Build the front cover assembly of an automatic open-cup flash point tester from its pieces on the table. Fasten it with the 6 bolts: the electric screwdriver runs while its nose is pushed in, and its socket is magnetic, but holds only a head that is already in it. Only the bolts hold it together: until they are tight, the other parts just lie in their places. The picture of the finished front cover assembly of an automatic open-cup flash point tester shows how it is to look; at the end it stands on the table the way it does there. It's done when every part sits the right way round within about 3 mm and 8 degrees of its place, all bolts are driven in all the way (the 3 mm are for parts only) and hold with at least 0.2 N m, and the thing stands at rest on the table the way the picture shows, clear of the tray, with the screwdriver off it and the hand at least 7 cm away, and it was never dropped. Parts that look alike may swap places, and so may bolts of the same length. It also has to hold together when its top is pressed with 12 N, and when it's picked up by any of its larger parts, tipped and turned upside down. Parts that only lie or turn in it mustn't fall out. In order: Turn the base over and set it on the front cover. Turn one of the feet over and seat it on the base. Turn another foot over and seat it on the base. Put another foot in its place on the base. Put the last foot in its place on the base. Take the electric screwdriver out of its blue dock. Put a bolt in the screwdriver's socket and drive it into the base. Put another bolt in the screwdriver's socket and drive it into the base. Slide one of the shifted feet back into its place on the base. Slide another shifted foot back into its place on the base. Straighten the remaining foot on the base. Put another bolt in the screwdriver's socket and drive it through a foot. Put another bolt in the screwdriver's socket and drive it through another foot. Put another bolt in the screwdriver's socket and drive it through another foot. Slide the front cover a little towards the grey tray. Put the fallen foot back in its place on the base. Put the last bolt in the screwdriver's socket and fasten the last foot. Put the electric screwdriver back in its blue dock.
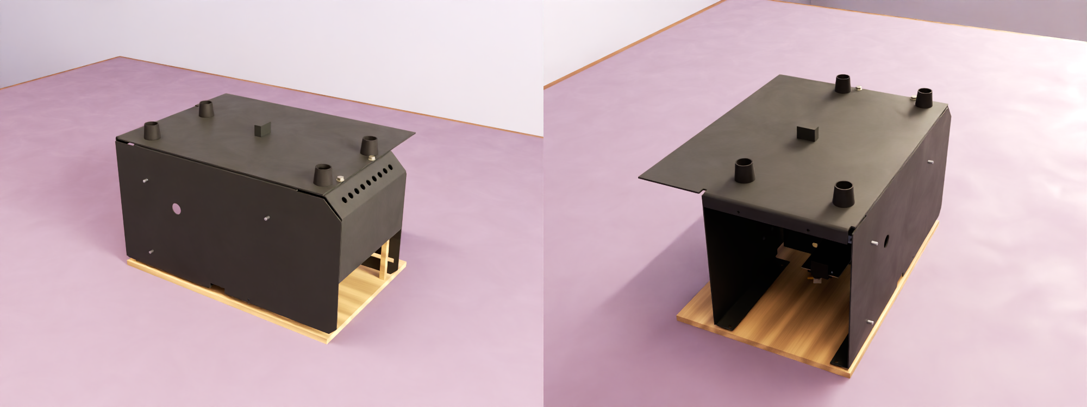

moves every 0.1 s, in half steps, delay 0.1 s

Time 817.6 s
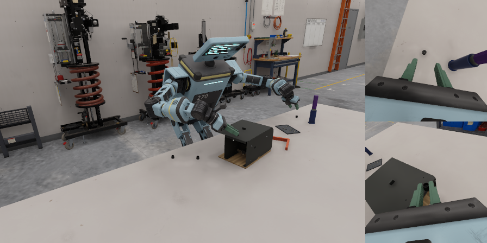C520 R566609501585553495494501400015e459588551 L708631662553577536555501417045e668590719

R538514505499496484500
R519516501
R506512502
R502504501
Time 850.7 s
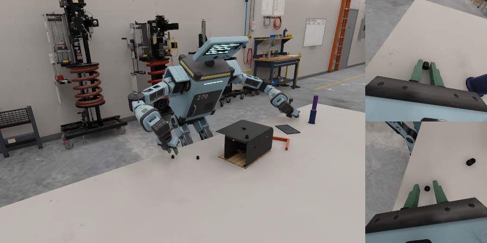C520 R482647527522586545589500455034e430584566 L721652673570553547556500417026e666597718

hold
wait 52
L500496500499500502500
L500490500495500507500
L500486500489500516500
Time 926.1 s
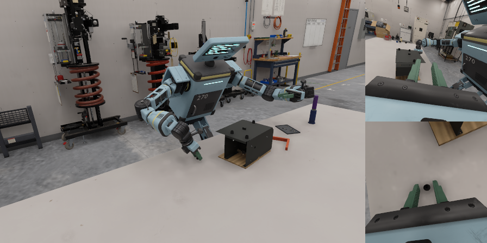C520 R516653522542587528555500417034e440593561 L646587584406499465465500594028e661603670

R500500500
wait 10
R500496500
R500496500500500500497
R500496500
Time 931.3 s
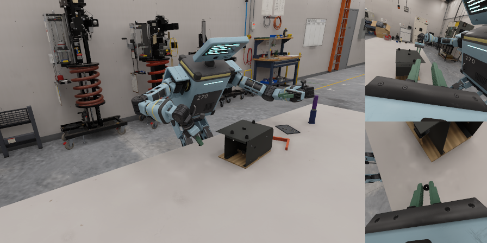C520 R520632522546587520540500408015e437586561 L646587584406499465465500594028e661603670

R536408501501530498500
R545416505501530498500
R557422505500530500500
R569434509502528501500e549486468
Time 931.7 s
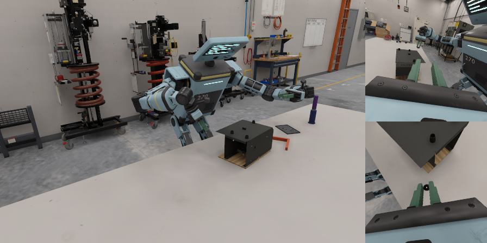C520 R529610523550586508516500401015e439582559 L646587584406499465465500594028e661603670

R581446510500528500500
R589462513500530500500
R595476514500530500500
R597486514500528500500
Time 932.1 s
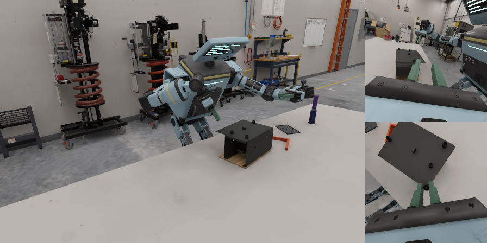C520 R545598525550587497494500400015e452580552 L646586584406499465465500594028e661603670

R596494513500528500500
R596498513499530497500
R596500513498530499500
R597502514500530500500
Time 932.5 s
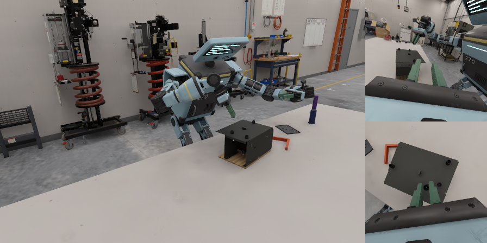C520 R564596527548587488476500403015e471580546 L646587584406499465465500594028e661603670

R596502516500530500500
R595504517500530500500
R597506518498528499500
R594514519498528499500
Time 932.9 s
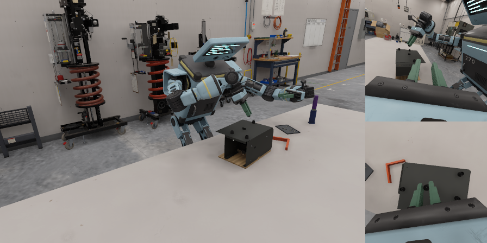C520 R588597531543587477452500412015e492578545 L646587584406499465465500594028e661603670

R589524515498530499500
R576534514500528500500
R561544511500524500500
R544548506500520500500
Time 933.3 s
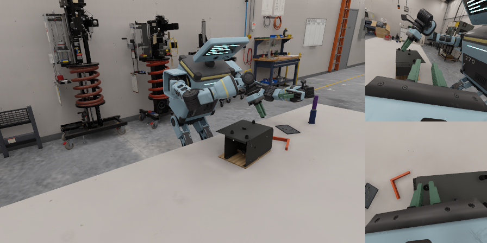C520 R605600534538587468436500423015e513578550 L646587584406499465465500594028e661603670

R525546503498514499500
R512534501
R503522499500502500500
R500512500
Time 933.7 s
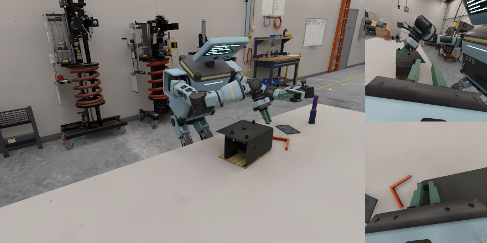C520 R614611535534587463426500432015e520581553 L646587584406499465465500594028e661603670

hold
hold
hold
hold
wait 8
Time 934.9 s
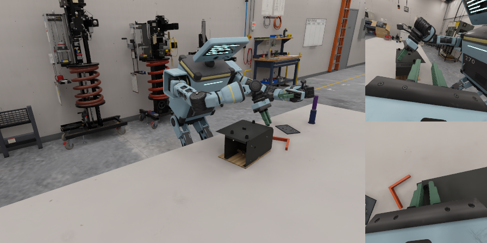C520 R614612535533587463426500433015e520582553 L646587584406499465465500594028e661603670

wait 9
R500502500
R500506500
R498508499
R498508499
R500506500
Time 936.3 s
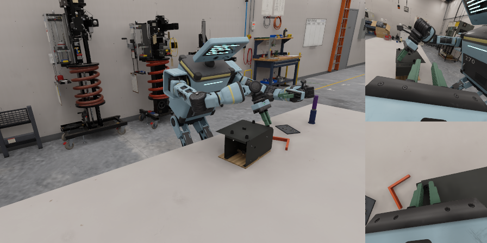C520 R613613535533587463426500433015e520583553 L646587584406499465465500594028e661603670

R500504500
R500504500
hold
R500504500
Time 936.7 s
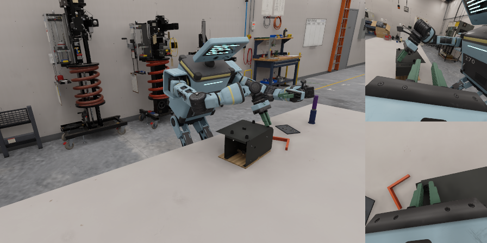C520 R613614535533587463426500433015e520583553 L646587584406499465465500594028e661603670

R500504500
R500504500
R501506498
R500500500
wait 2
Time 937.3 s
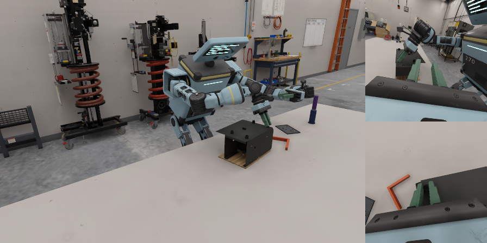C520 R613615535533587463426500433015e520583553 L646586584406499465465500594028e661603670

hold
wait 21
R501500498500500500513
hold
R500500500
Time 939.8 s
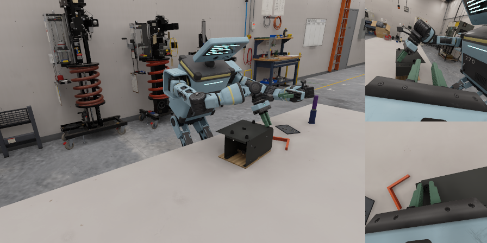C520 R614615535533587463426500433024e520583553 L646587584406499465465500594028e661603670

hold
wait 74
R500498500 L500498500
R500490500 L500492500
R499480502 L500482500
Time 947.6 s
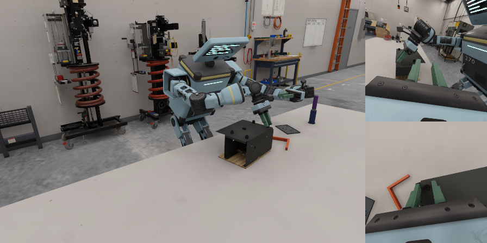C520 R613614535533587463426500433028e520583553 L646586584406499465465500594028e661603670

R499468502 L500470500
R500460500 L501462498
R501462498 L501462498
R500470500 L500468500
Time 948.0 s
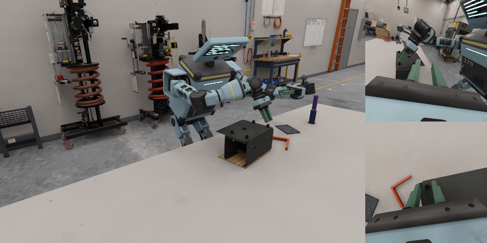C520 R613607535533587463426500433028e520580553 L646579584406499465465500594028e662601669

R502480501 L500480500
R502490501 L500488500
hold
hold
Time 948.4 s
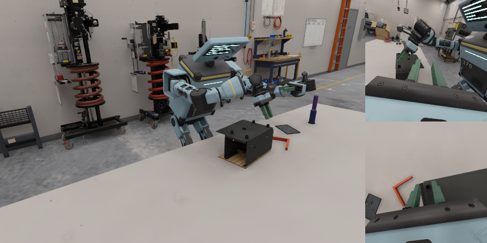C520 R614604535533587463426500433028e521577553 L646575584406499465465500594028e663599669

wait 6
B500501500
B500503500
B500506500
B501509500
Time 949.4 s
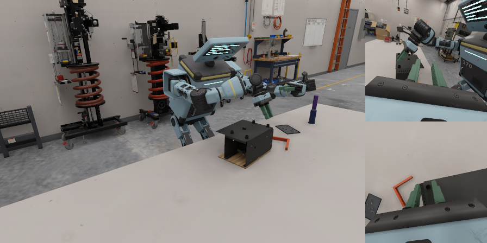C520 R614604535533587463426500433028e522577554 L646575584406499465465500594028e663599669

B501512500
B501515500
B501518500
B501521500
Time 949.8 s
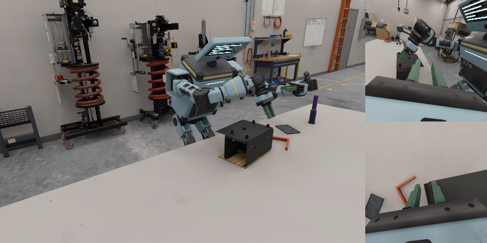C520 R618604538533587463426500433028e526577556 L651576587406499465465500594028e667599671

B502524500
L502500501 B502526500
B502528500
B502530500
